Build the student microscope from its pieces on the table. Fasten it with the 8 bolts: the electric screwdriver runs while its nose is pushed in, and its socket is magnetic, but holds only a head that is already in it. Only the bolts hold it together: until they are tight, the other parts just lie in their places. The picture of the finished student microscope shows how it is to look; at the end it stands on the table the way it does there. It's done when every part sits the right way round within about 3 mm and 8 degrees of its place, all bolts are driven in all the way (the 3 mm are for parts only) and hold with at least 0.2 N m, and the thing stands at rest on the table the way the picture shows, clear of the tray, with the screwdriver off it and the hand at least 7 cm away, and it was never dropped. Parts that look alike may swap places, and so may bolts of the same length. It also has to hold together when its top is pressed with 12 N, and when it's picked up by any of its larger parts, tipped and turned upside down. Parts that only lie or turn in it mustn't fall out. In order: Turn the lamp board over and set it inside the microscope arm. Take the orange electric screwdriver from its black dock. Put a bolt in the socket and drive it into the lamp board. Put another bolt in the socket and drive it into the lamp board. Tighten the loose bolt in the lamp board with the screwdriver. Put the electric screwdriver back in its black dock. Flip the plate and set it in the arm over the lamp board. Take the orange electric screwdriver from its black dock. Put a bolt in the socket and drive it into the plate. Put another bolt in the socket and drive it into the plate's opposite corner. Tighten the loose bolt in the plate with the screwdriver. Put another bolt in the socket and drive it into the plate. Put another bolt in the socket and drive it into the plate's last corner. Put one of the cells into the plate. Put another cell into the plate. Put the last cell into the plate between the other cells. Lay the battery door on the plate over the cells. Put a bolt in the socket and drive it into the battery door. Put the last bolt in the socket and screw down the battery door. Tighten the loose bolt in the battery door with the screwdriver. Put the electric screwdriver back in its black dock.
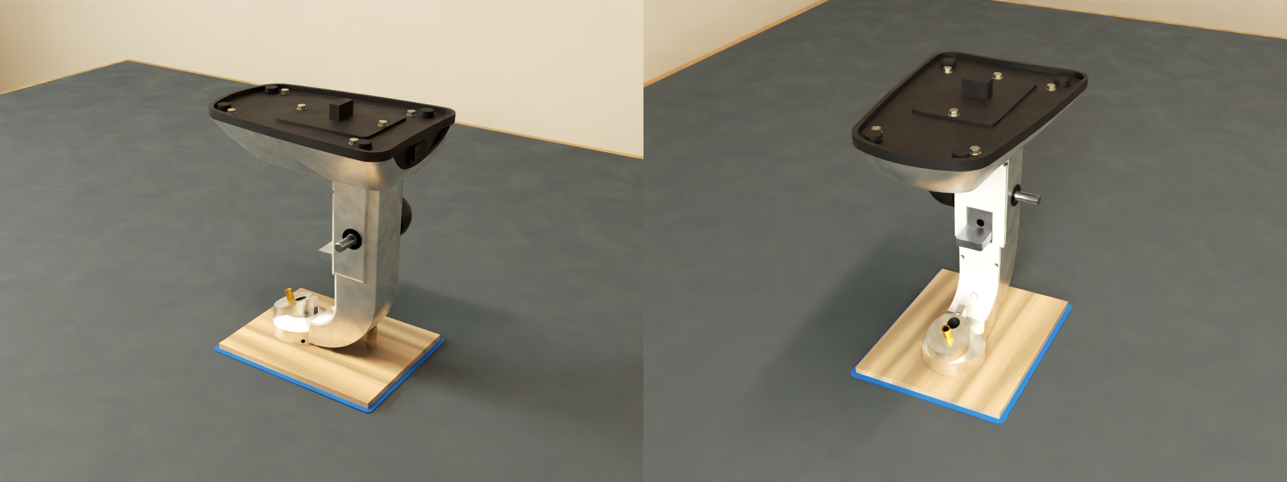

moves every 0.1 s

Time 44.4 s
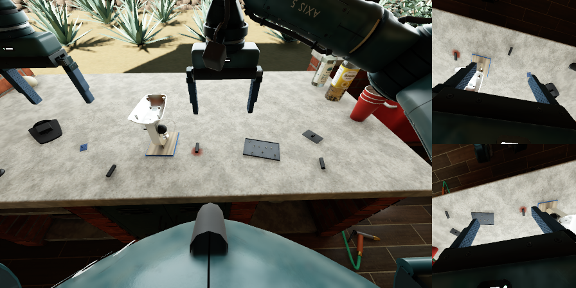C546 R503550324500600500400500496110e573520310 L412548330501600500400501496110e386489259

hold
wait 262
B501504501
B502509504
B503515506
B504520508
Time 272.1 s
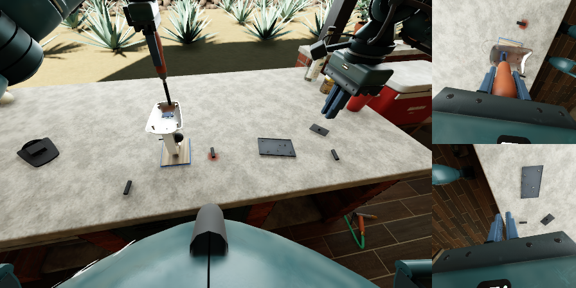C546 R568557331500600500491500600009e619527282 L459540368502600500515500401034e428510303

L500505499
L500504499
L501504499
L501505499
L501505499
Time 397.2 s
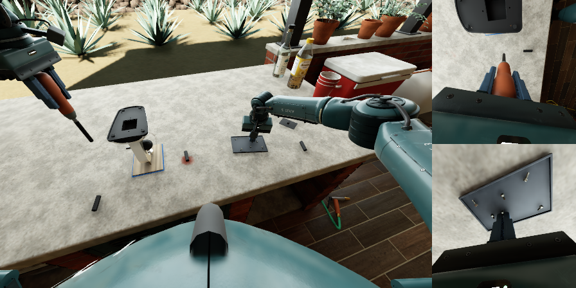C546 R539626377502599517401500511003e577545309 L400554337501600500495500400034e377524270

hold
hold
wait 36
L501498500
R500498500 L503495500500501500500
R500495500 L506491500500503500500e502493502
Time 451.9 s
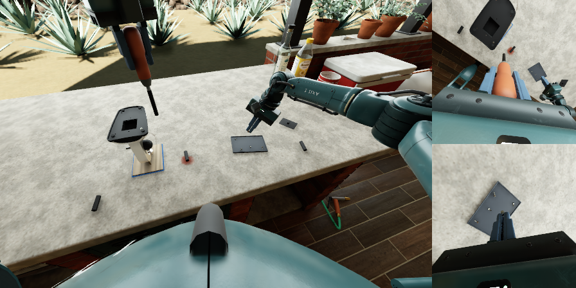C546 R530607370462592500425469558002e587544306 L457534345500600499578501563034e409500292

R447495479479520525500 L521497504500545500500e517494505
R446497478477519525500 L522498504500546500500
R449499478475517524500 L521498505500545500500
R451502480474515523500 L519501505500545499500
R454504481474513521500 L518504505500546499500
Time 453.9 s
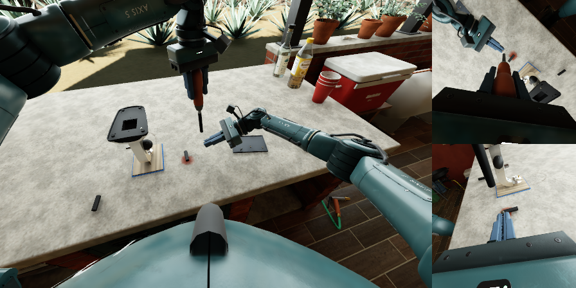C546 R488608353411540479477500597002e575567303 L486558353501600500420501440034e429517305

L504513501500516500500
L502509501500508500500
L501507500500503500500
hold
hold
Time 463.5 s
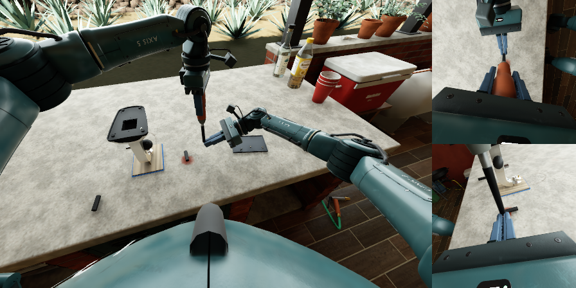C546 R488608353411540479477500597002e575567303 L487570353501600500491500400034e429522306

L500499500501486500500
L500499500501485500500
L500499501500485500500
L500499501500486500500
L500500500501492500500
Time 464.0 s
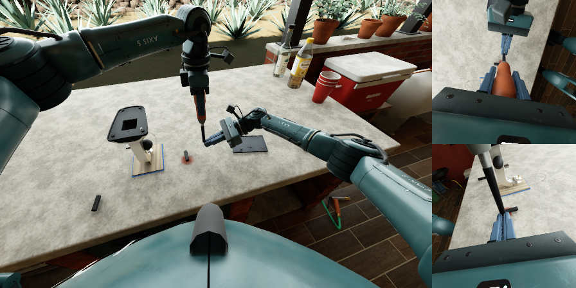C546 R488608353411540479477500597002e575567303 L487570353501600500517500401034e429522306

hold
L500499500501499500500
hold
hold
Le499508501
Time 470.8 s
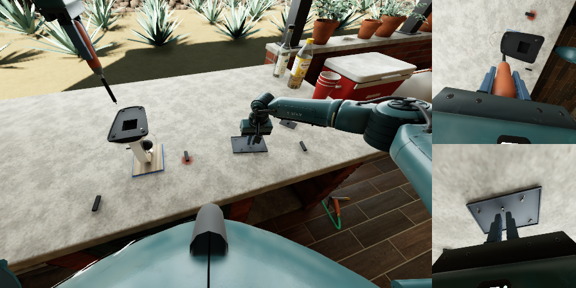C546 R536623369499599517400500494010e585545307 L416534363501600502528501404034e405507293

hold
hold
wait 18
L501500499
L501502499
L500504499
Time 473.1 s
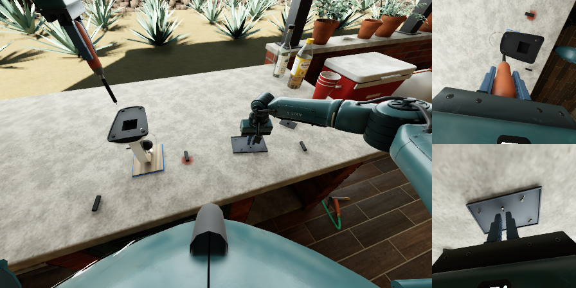C546 R536623369499599517400500494010e585545307 L416535363501600502527501404034e404507292

L500505499
L501505499
L501505499
L501505500
L501505500
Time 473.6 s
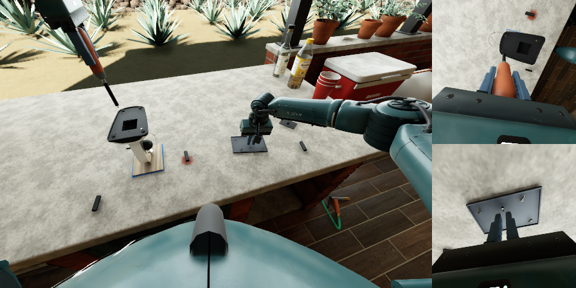C546 R536623369499599517400500494010e585545307 L416538362501600502528501404034e402508292

L501505499
L500505500499500500500
L500505501
L501504500
L501503499
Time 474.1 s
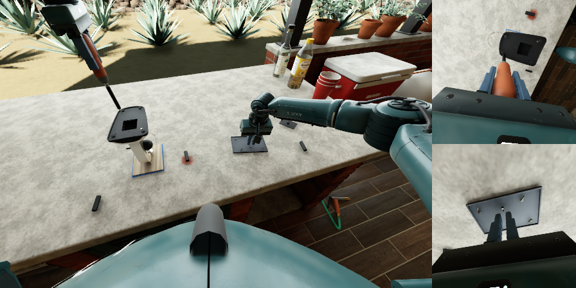C546 R536623369499599517400500494010e585545307 L417541362501600501527500404034e402510292

L500502499
L500502500
hold
L500501500
L501501500
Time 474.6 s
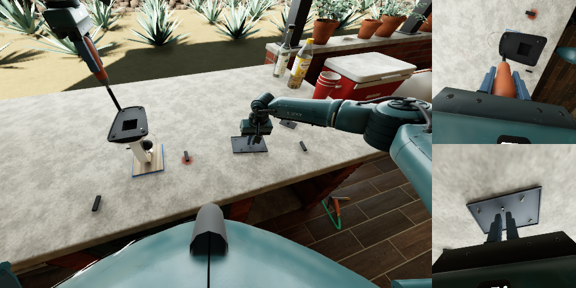C546 R536623369499599517400500494010e585545307 L417542362501600501527501404034e401510292

L501501500
L501501500
L501501499
L500501499
L500501499
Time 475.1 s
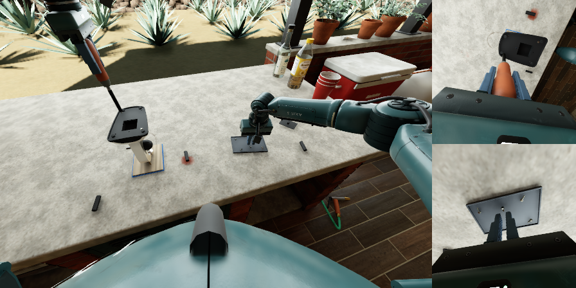C546 R536623369499599517400500494010e585545307 L417543362501600501528501404034e401511292

L500501500
L500501500
L500501500
L500501500
L500499500
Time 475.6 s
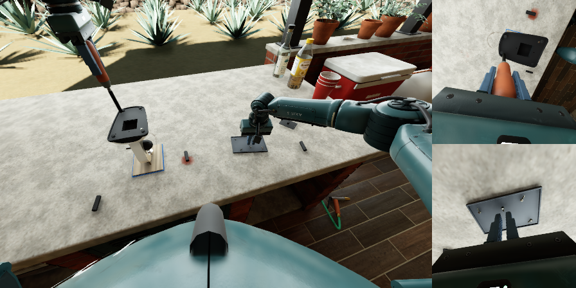C546 R536623369499599517400500494010e585545307 L417544362501600501528501404034e400511292

hold
hold
hold
hold
hold
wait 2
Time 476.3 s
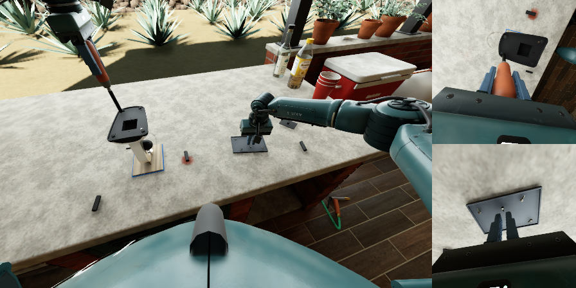C546 R536623369499599517400500494010e585545307 L417544362501600501528500404034e401511292

hold
hold
hold
hold
hold
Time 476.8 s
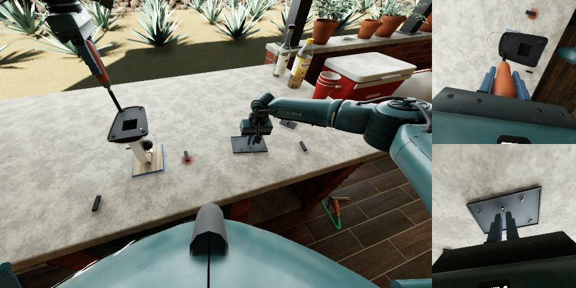C546 R536623369499599517400500494010e585545307 L417544362501600501528500404034e401511292

hold
hold
hold
hold
hold
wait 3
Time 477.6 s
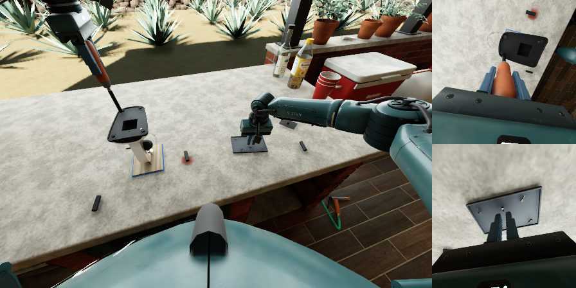C546 R536623369499599517400500494010e585545307 L417544362501600501528500404034e401511292

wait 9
L500500500
L500502500
L500504500
L500505500
L500505500
hold
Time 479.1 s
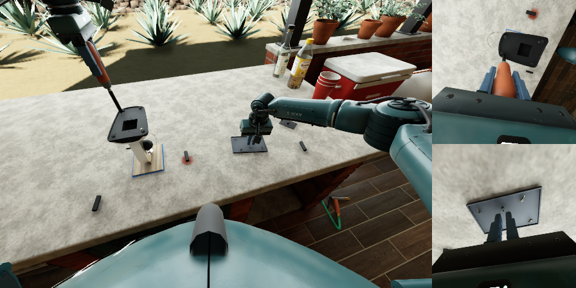C546 R536623369499599517400500494010e584545307 L417544362501600501527501404034e400512292

hold
L499504500
L499505500
hold
hold
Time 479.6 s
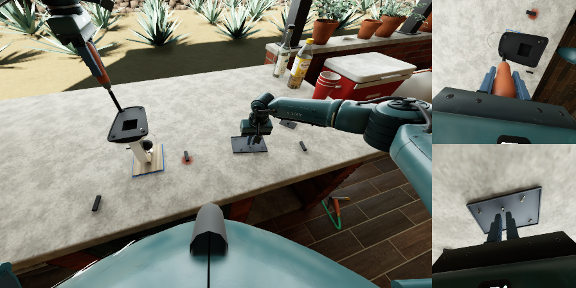C546 R536623369499599517400500494010e584545307 L417545362501600501527501404034e400512292

hold
hold
hold
L500505501
hold
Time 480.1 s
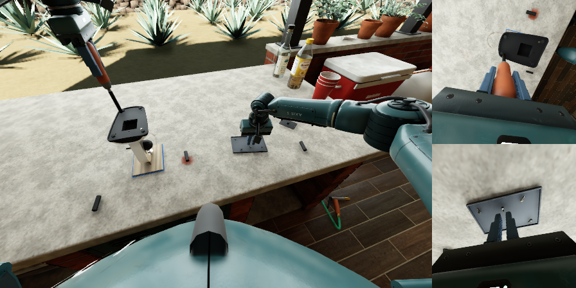C546 R536623369499599517400500494010e584545307 L417545362501600501527501404034e400512292

hold
hold
hold
hold
L499505500
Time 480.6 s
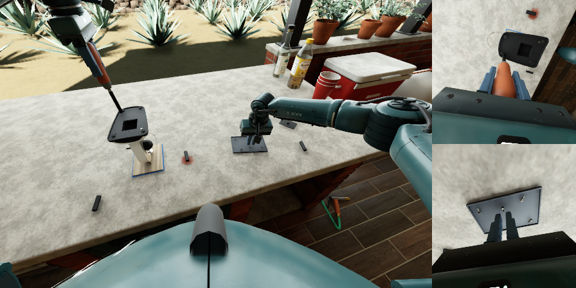C546 R536623369499599517400500494010e584545307 L417545363501600501527501404034e400512292

hold
hold
hold
hold
hold
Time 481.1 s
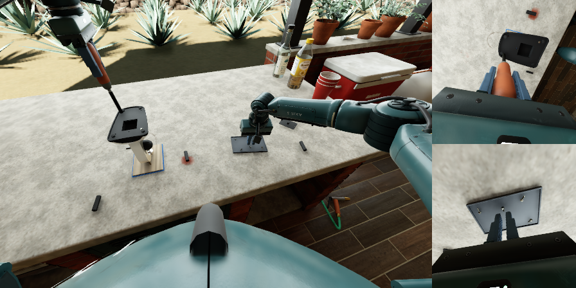C546 R536623369499599517400500494010e584545307 L417545362501600501527501404034e400512292

hold
L500505500
hold
hold
hold
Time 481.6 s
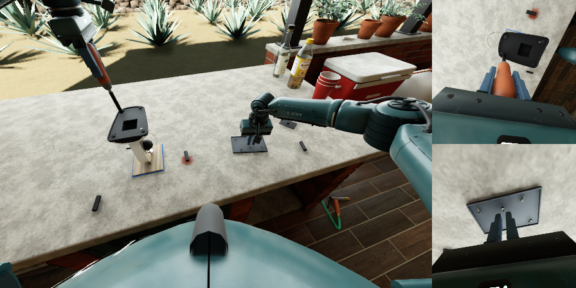C546 R536623369499599517400500494010e584545307 L417545362501600501527501404034e400512292

L499505501
hold
hold
L500505500
hold
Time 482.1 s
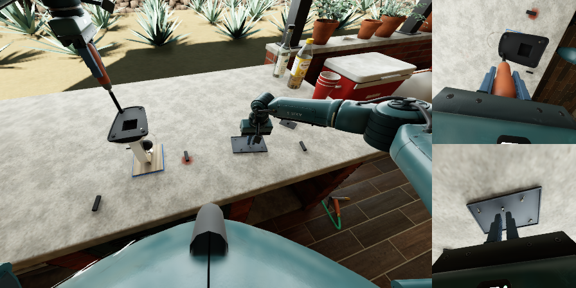C546 R536623369499599517400500494010e584545307 L417546362501600501528501404034e400512292

hold
hold
hold
hold
L499505500
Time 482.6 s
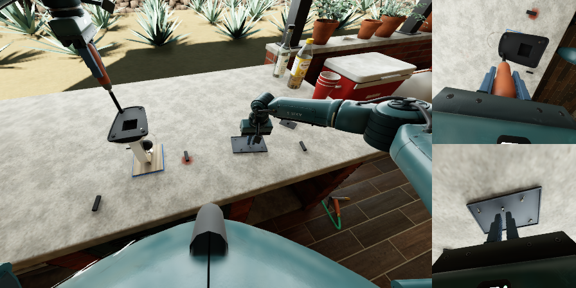C546 R536623369499599517400500494010e584545307 L417546362501600501528501404034e400512292

hold
hold
hold
hold
hold
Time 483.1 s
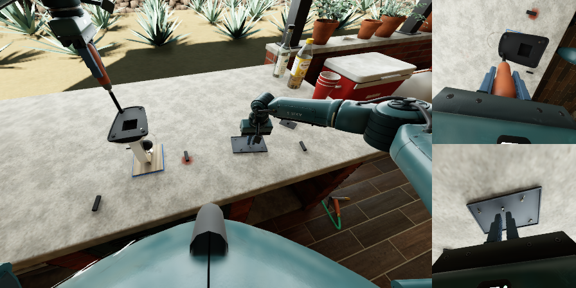C546 R536623369499599517400500494010e584545307 L417546362501600502527501404034e400512292

hold
hold
hold
hold
hold
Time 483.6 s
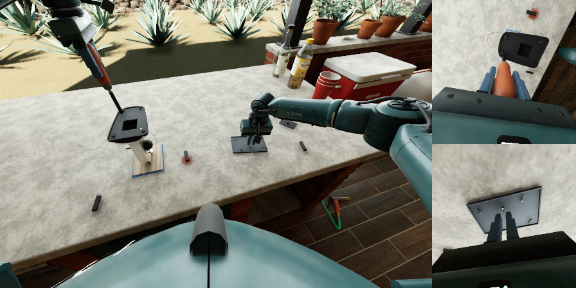C546 R536623369499599517400500494010e584545307 L417546362501600502527501404034e400512292

hold
hold
Le500523507
hold
L499507501
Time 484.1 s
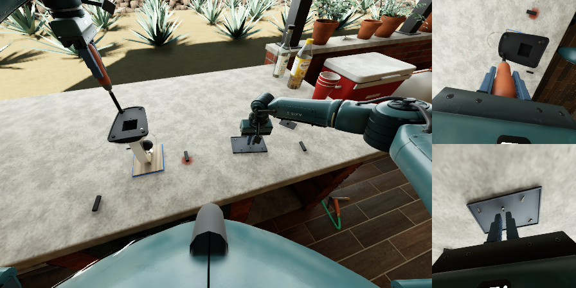C546 R536623369499599517400500494010e584545307 L417546362501600501527501404034e400518293

hold
hold
hold
hold
hold
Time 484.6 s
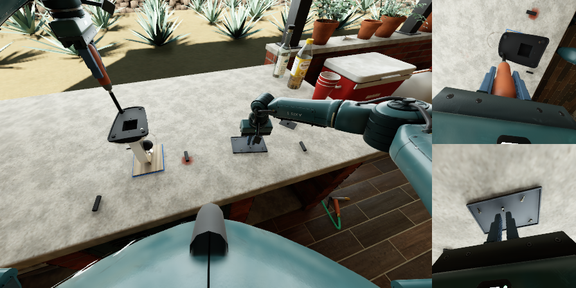C546 R536623369499599517400500494010e584545307 L417546363501600501527501404034e400518294

hold
hold
hold
L500503500
L500501500e499496498
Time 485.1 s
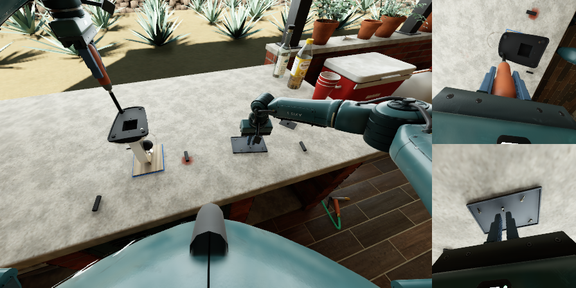C546 R536623369499599517400500494010e584545307 L417546362501600501527501404034e400518294

L500496499500499500500
L499489499500496500500e503486497
L499481500499489500500
L500473499499481500500e510480500
L505476496500473500500e507479497
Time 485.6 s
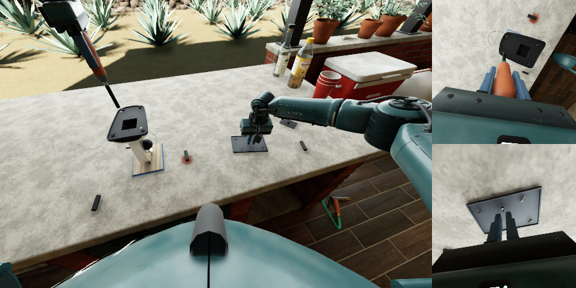C546 R536622369499599517400500494010e585545307 L417539362501600500542500409034e403511293

L506481495500465500500
L509486492500459500500e502486494
L513489490500456500500
L514495487499454500500e493490492
L517498485499453500500
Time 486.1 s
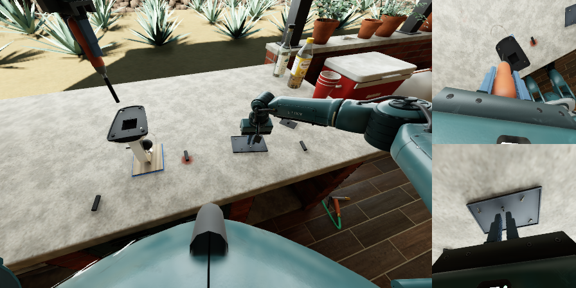C546 R536622369499599517400500494010e585545307 L421532358500600501588500452034e402503290

L518499484500453500500
L518500484500453500500
L518500485499453500500
L518500485499453500500
L518500484500453500500
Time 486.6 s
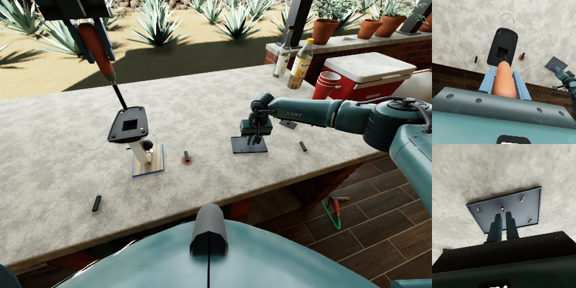C546 R536623369499599517400500494010e585545307 L431533350500600500594500533034e399502286

L517500485500454500500
L516501486500456500500e500492494
L515502486500459500500
L512504488500466500500
L509504491500474500500
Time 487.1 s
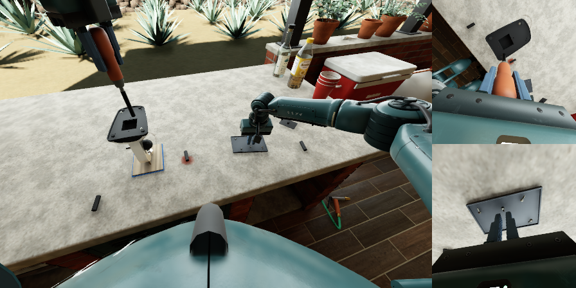C546 R536622369499599517400500494010e585545307 L440534342499600500539500592034e398498283

L506504495500484500500
L504502498500491500500
L502501499
hold
hold
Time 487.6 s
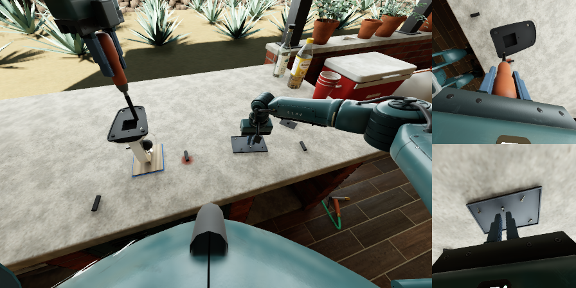C546 R536622369499599517400500494010e585545307 L442535341499600500524500597034e398498283

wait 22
L500500500
L500502500
L500504501
L500506501
L500506500
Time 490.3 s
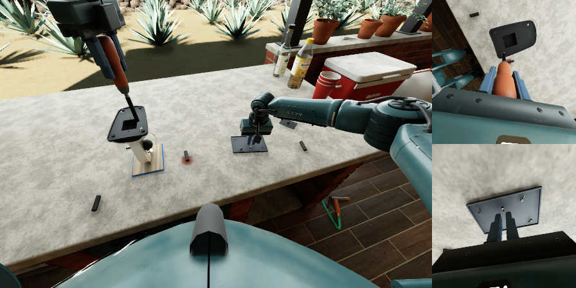C546 R536622369499599517400500494010e585545307 L442537341499600500524500597034e398499283

L500505500
L502505501499500501500
L502505501
L502505501
L500505500
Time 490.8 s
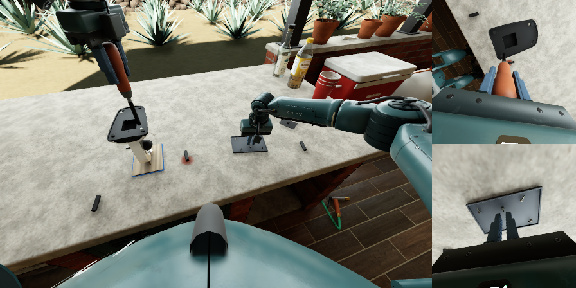C546 R536623369499599517400500494010e585545307 L442540342498600499524502597034e398500284

L500505499
L500503499
L501502500
L501502500
hold
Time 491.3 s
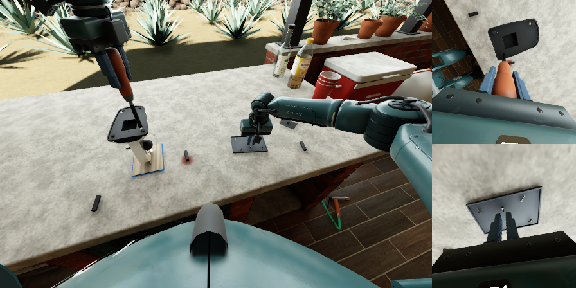C546 R536622369499599517400500494010e585545307 L443543341498600499524502597034e397501284

L500501500
L500501500
L500502500
hold
L500501500
